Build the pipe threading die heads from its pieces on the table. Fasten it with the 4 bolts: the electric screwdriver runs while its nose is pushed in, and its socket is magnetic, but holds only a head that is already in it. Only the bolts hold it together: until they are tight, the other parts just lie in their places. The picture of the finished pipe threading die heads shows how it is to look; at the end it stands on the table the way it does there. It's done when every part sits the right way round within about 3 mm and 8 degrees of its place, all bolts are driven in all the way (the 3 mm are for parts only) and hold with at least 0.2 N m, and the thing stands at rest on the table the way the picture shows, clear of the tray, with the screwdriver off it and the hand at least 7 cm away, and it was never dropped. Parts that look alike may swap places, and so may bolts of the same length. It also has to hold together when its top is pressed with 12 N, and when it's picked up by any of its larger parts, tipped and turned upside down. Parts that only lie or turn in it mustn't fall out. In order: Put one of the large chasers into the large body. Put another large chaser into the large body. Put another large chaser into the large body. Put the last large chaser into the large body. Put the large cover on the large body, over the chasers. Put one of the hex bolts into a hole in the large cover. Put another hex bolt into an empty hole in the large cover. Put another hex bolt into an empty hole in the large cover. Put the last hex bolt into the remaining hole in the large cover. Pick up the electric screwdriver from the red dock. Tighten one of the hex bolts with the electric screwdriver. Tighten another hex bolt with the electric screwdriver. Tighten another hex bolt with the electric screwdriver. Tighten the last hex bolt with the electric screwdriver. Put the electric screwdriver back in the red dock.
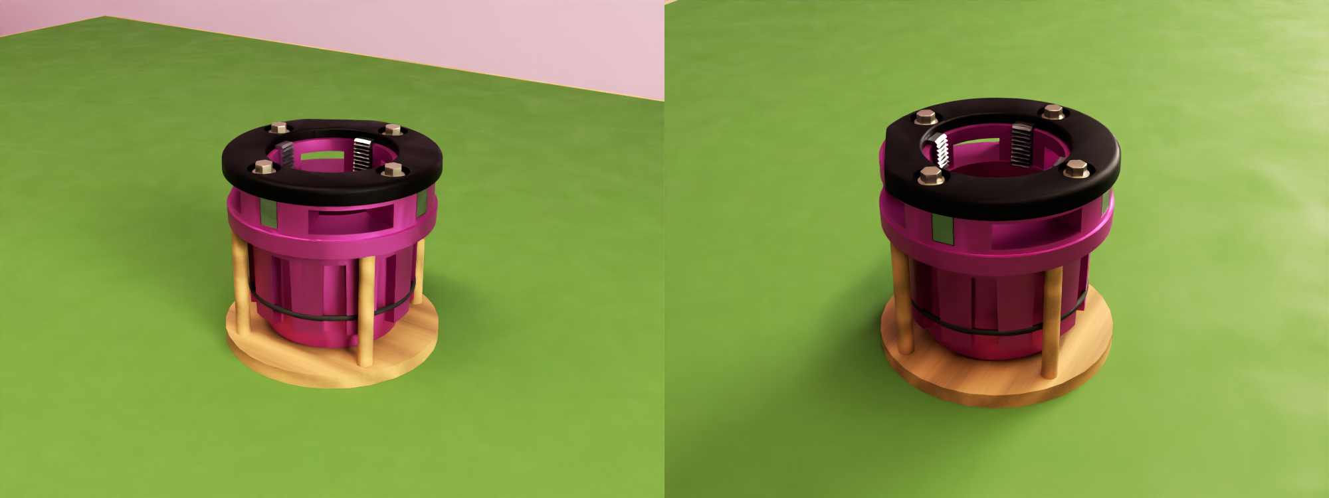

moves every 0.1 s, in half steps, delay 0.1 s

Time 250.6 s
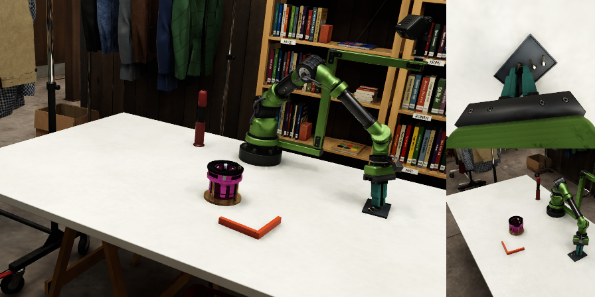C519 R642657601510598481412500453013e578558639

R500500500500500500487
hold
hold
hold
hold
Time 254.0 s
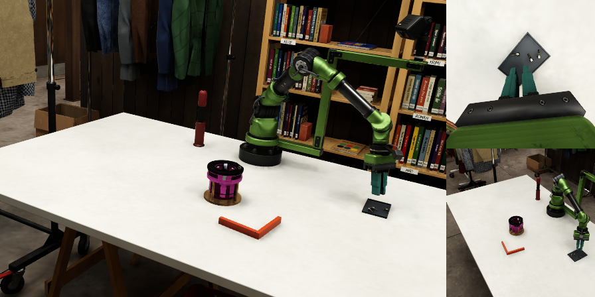C519 R641648603510598482411500454013e575553643

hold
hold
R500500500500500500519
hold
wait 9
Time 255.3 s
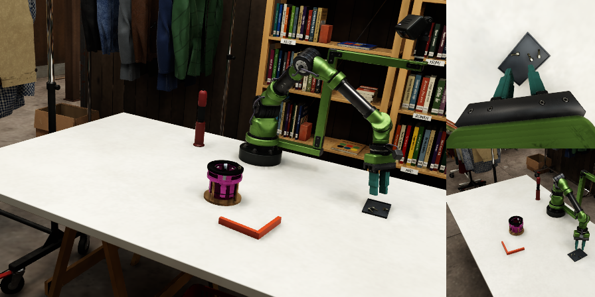C519 R641648603510598482411500454032e575553643

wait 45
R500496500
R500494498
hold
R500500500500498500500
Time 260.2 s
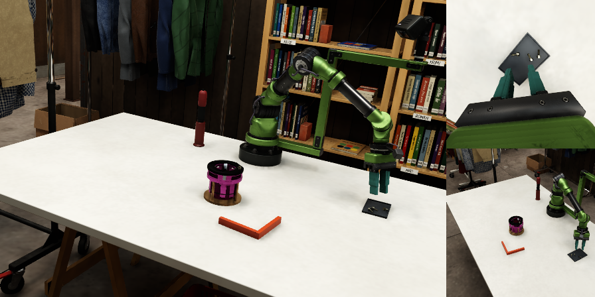C519 R641647603510598482411500454032e575553643

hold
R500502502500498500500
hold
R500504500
